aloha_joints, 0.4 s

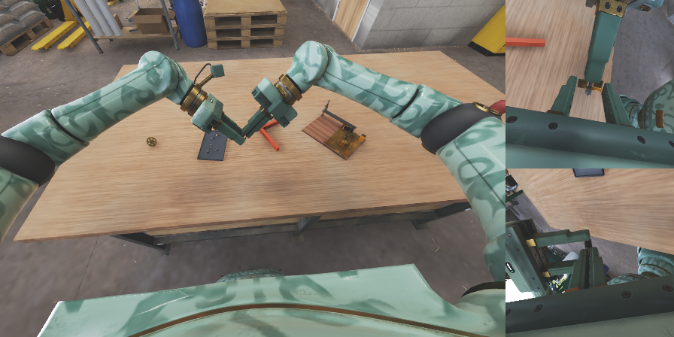R joints 84 33 -73 91 -86 82 29, 496 -22 188, -25 72 -65, -17 -69 -70, 3. L joints 82 30 -71 91 136 -81 -6, 493 1 178, -24 -71 -66, -94 0 34, 38. Torso joints 250. Base. Camera 173 -6 511, 54 -5 -84, -9 -100 0
[1.431, 0.523, -1.246, 1.587, 2.365, -1.421, -0.106, 0.35, 1.469, 0.577, -1.272, 1.580, -1.507, 1.436, 0.509, 0.02, 0.250, 0.000, 0.000, 0.000]

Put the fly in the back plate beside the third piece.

[1.437, 0.528, -1.244, 1.584, 2.377, -1.430, -0.106, 0.46, 1.473, 0.585, -1.270, 1.578, -1.502, 1.445, 0.500, 0.00, 0.250, 0.000, 0.000, 0.000]
